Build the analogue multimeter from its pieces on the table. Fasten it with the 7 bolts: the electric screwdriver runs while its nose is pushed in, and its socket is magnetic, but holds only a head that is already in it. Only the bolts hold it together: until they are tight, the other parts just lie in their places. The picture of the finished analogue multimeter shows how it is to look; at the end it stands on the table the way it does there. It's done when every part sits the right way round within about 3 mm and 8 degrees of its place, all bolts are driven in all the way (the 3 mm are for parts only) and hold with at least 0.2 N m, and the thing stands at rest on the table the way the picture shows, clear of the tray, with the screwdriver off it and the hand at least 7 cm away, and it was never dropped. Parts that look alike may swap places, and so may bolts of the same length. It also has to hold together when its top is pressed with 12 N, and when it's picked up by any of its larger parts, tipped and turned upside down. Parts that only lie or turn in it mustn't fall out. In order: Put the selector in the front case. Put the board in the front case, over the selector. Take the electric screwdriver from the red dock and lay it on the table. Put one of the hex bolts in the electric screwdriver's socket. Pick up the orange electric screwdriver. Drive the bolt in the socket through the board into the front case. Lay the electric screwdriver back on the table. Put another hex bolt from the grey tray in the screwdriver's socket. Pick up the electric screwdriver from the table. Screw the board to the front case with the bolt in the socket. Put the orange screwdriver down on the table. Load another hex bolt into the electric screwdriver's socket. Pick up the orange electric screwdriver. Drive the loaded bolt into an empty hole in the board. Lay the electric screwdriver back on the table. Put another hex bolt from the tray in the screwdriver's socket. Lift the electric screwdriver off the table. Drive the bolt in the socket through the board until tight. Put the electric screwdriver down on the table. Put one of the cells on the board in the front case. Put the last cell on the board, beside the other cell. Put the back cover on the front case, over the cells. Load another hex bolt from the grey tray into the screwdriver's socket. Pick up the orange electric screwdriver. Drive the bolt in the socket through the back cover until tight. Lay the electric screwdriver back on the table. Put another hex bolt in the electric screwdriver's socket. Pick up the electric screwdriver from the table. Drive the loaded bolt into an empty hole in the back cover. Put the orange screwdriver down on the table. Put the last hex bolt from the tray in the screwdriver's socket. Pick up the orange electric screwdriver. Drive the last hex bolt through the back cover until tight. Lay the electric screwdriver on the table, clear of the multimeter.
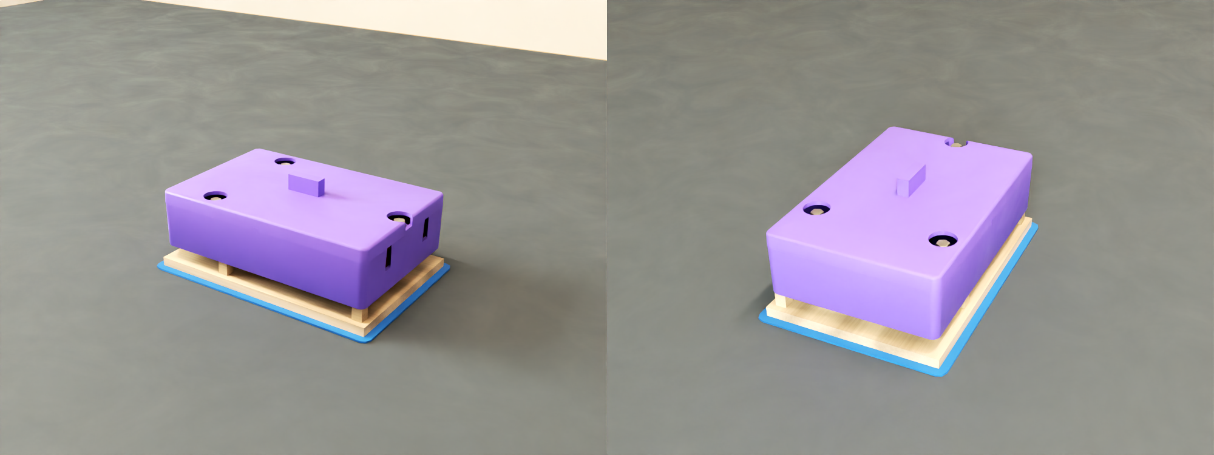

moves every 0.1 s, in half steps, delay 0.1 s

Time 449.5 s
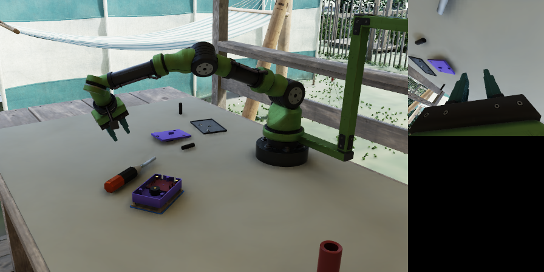C520 R431615578515584553422543455036e497547543

R507500603500448463500
R511502602502450463500
R517504599502452461500
R523504597502454459500
R528502596503456456500
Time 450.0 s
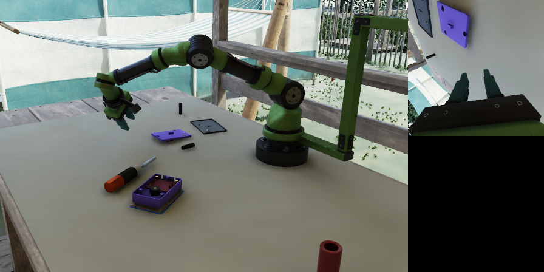C520 R433615606517578561469563429036e495544554

R531502598503456454500
R533502599500458453500
R535504599500460451500
R541504598499462449500
R549502596497464447500
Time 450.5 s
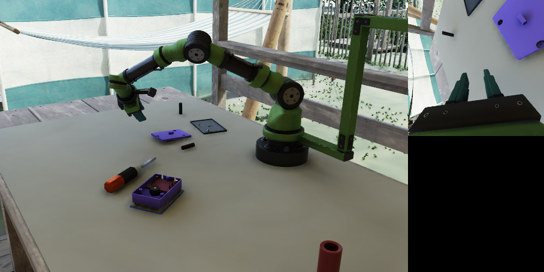C520 R442616633522569569527564428036e493543564

R555502595497466447500
R558504592497468447500
R559504588495470446500
R558502584493472446500
R555504578494476450500
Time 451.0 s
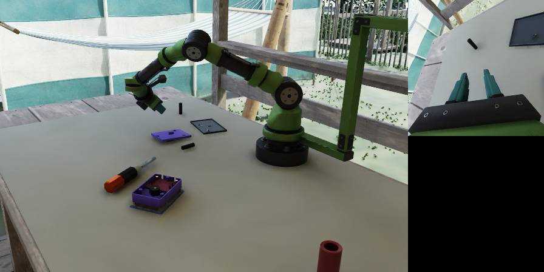C520 R456616658531559575573535442036e492543575

R552504571492480455500
R545508558495486464500
R533512542497492476500
R518510525498496488500
hold
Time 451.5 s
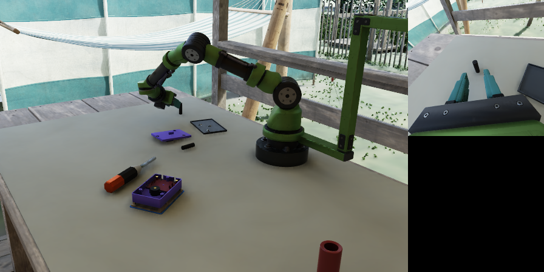C520 R469618675539550577589502454036e492547584

hold
R500500498
hold
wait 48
R503506505
R505512513
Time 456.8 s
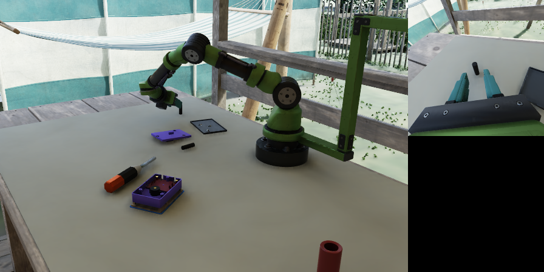C520 R470619676539550577589500455036e492547585

R508518519
R510518520
R510516520
R510516520
R510516520
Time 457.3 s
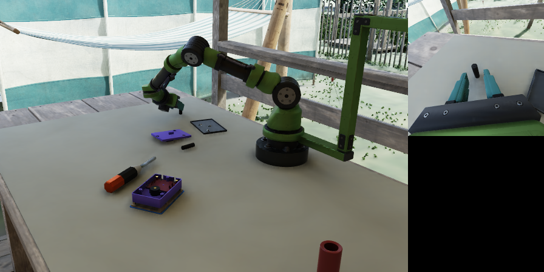C520 R472623681539550577589500454036e491550588

R510516520
R510512516
hold
hold
R498500500500500500492
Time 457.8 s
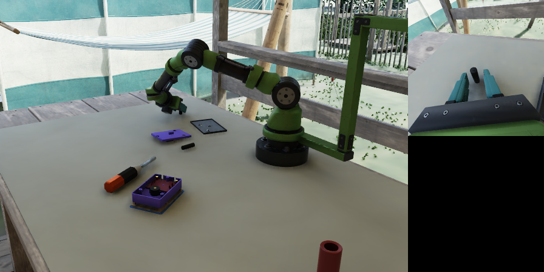C520 R474626685539550577589500454036e491552591

hold
R500500500
hold
hold
R500500500500500500492
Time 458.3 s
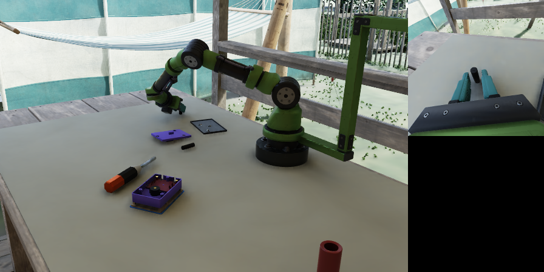C520 R474626685539550577589500454028e491552591

hold
R500500500500500500492
hold
R500500500500500500494
hold
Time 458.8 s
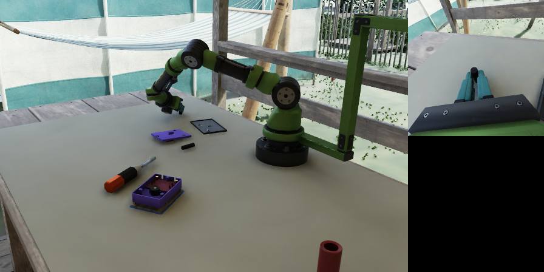C520 R474626685539550577589500454013e491552591

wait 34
R498486498500498500500
R491466496498498500500
R475466477488492502500
R457484450477482507500
R446498426469476509500
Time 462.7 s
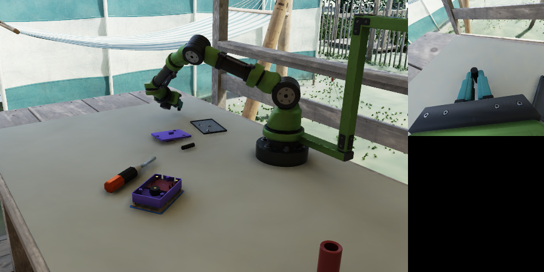C520 R472621683537553576590499457013e493547590

R442504410465472507500
R445504403464472505500
R451504402466472505500
R457502403468474505500
R461498400470474502500
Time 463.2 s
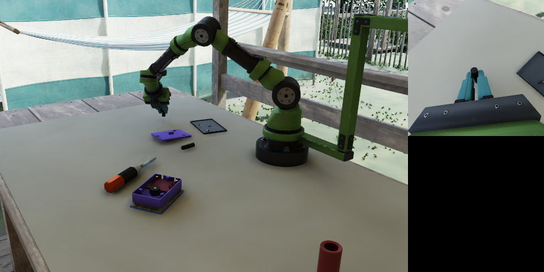C520 R457622660515576563598496482013e500533587

R462494398470474502500
R462492396471474500500
R466492397473476499500
R471494394473476499500
R480498394475476497500
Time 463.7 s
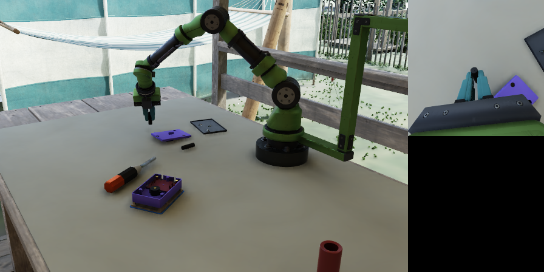C520 R446620630500592540600496509013e508524585

R484500395475476497500
R490498394477476497500
R494496393476474495500
R495494391478474494500
R496490393478476494500
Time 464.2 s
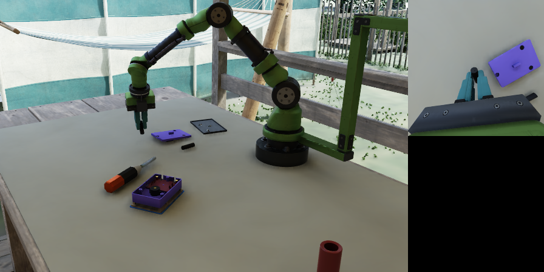C520 R443619603496598520595497531013e510521583

R502488391478476492500
R508490392480476492500
R514494393482474492500
R521494393481474490500
R523494395481474490500
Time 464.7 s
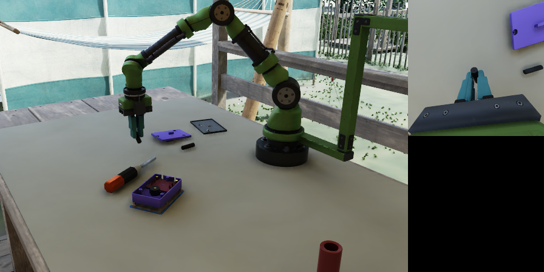C520 R444617571501600500584499555013e511520579

R525494395483474489500
R527496394485476487500
R528498398485476487500
R532498401485474487500
R539498402487474486500
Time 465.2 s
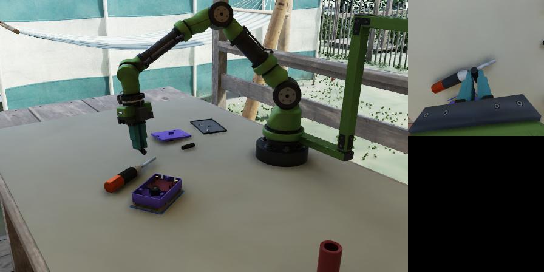C520 R451616546513598488570500571013e508522575

R543498403489474486500
R545502405489474486500
R547506410491474486500
R550512418493474485500
R545516433493478487500
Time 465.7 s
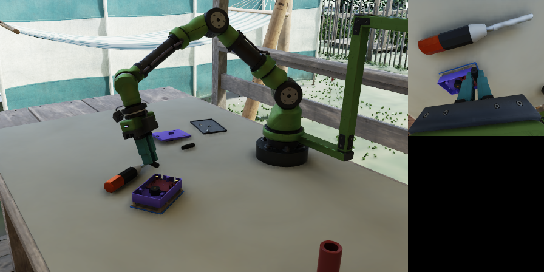C520 R462616520529594483551500586013e504527568

R536518449496484491500
R522514471497492495500
R510506488
hold
R500500500
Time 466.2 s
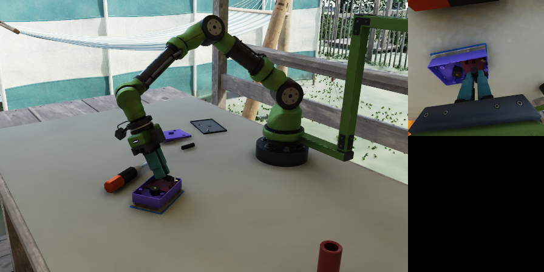C520 R470619509538591484539500592013e501531562

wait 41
R500504500
R498508498
R498510498500498498500
R498510498
R502510500
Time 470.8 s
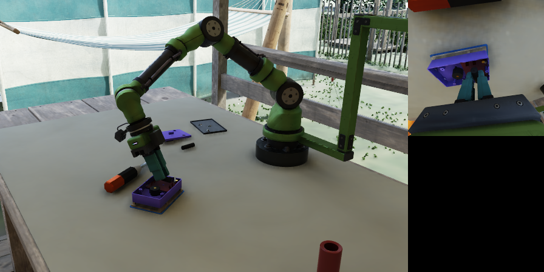C520 R470621508539591484539500592013e500532562

R504508499
R504506499
R502506498499500496500
R502508500498500492500
R500506500496500491500
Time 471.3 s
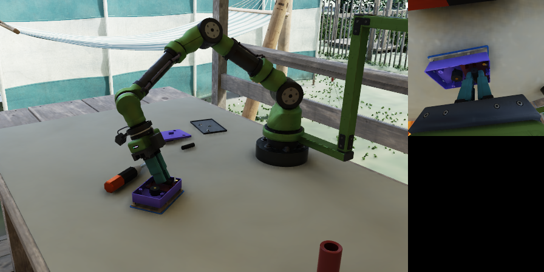C520 R471623508541590483539499592013e499534562

R500506500494500489500
R498506500496500491500
R498506500499502494500
R500506500500500498500
R500506502
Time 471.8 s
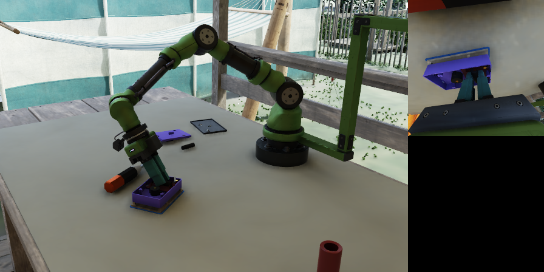C520 R470624508548586481539499592013e496538563

hold
R500506502500500500500
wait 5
R501504504
hold
R501506504
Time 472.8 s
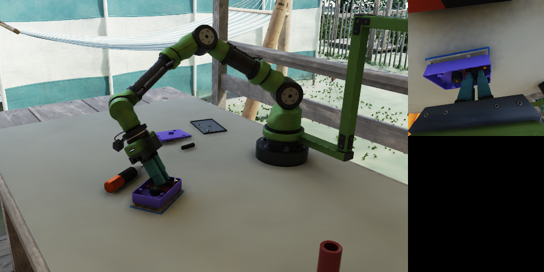C520 R470624508548586480539500592013e496538563

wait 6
R500506502502500500514
R500506502502500500506
hold
hold
hold
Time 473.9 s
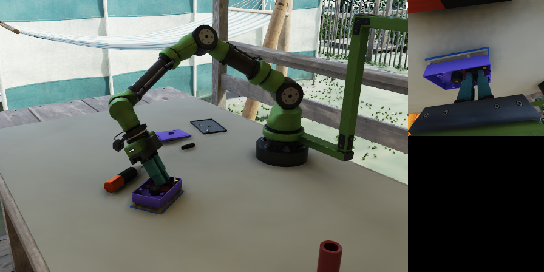C520 R470624509548586481539499592018e496538563

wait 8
R500500500
R500490502
R500480500
R500476500
R502482498
R500490500
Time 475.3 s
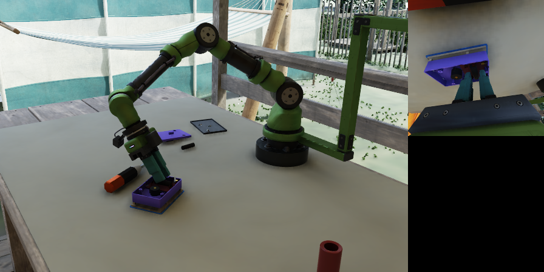C520 R471621509548586481539499592019e497536563

hold
hold
hold
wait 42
R499494506502508500540
R494480520508518498540
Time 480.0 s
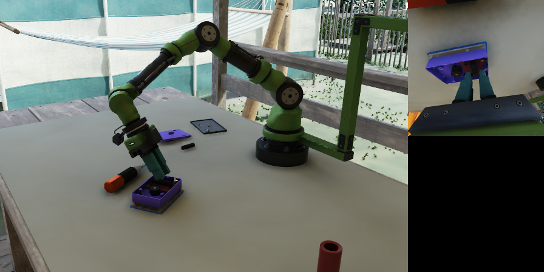C520 R471619509548586480541499591019e498535564

R491474535514530497540
R489478545520542496540
R487486554523552495540
R488490560525558495500
R489492564527562494500
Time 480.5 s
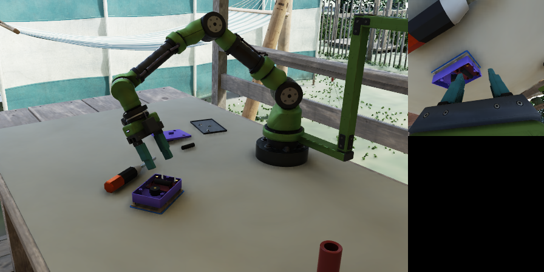C520 R468614520543588478569484570062e502529567

R489494564527564492500
R491496563525564493500
R497498564525564493500
R501500561525562493500
R503502561525562491500
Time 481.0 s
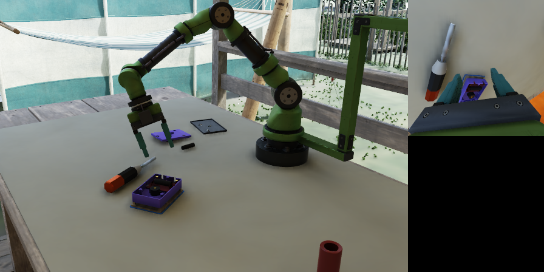C520 R466613537535591476594467513066e509521571

R503504561523564491500
R505506562523564491500
R507506562523564491500
R511504561521564492500
R512502559521566492500
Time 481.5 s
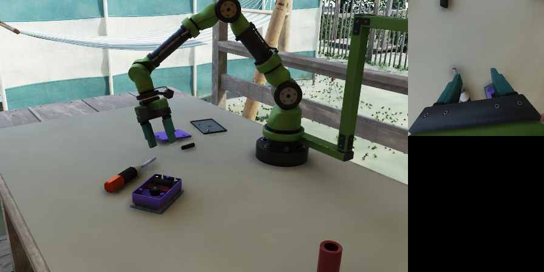C520 R468614555528593477576464447066e515516573

R514504556521566492500
R515506554521564492500
R515506554519564492500
R515506552519566492500
R517508552518566490500
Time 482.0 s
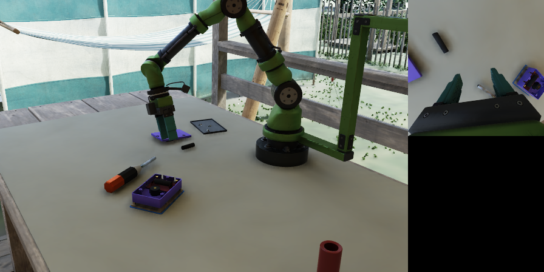C520 R472615568522595478533472410066e519513574

R520510549516566490500
R524510546517566492500
R526510546517566492500
R526510546517566492500
R526512544515564493500
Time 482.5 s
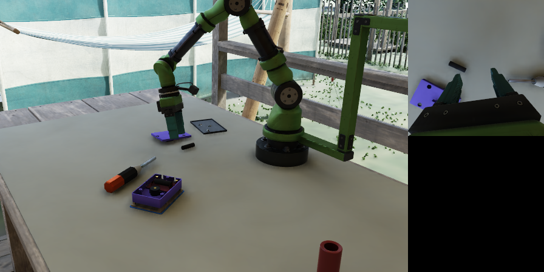C520 R478618582517597482465488407066e523511574

R525512540513558493500
R523516532511550494500
R523520524511540494500
R517518515507528496500
hold
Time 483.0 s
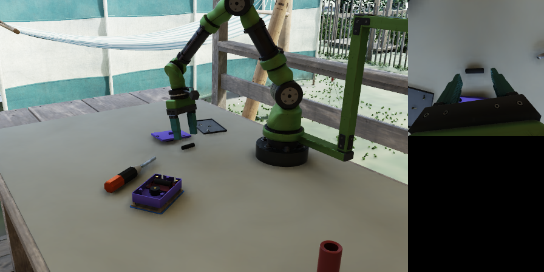C520 R484622590515598484431499428066e523511573

hold
hold
R500500500500500500500
hold
R500500500
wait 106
R500502498
R503508495500506500500
R506516491500510500500
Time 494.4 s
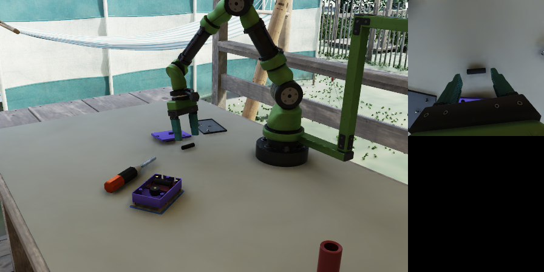C520 R484623590514598485428500431066e523511573

R508520488500512500500
R508520488500510500500
R507520492500506500500
R503518495
R502512500
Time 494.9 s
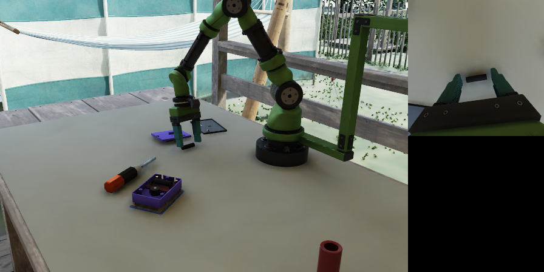C520 R486629587513598483423500437066e521512573

R500504500
hold
R500498500500500500494
hold
R500500500
hold
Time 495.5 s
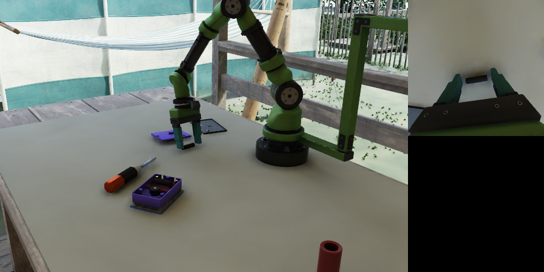C520 R486629587513598483422500437066e521512573

hold
R500500500500500500494
hold
R500500500500500500494
hold
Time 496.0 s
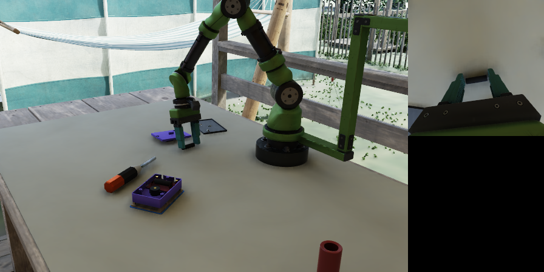C520 R486629587513598483422500437054e520512573

R500500500500500500494
hold
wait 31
R500498500
R498482500
R493460497502502500500
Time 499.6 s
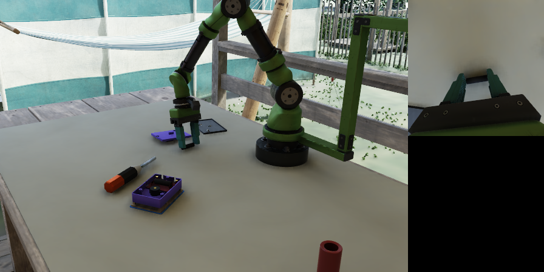C520 R486629587513598483422500437049e521512573

R477452478504510497500
R458458456507522494500
R450468435511530494500
R447478421513532493500
R449484413511534496500
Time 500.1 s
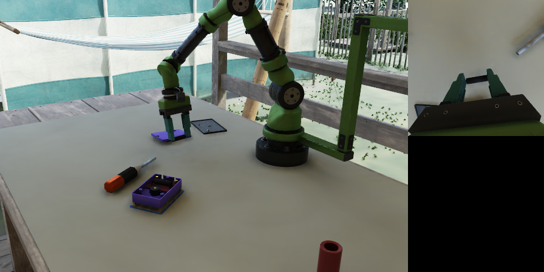C520 R477618577515598488413507451049e524510567

R454486407510536498500
R463492403510536498500
R469496400510536498500
R475496399508536500500
R479494400508534500500
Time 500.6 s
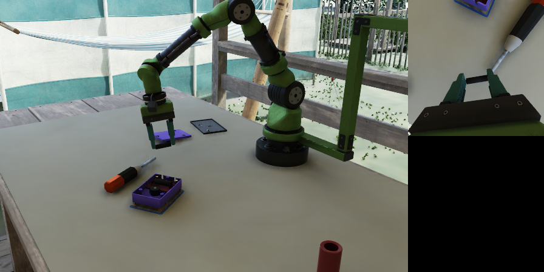C520 R466616551515599493402514483049e522514553

R485496399508534500500
R492498395507534503500
R502500393505536503500
R510500394504536501500
R515504397504534501500
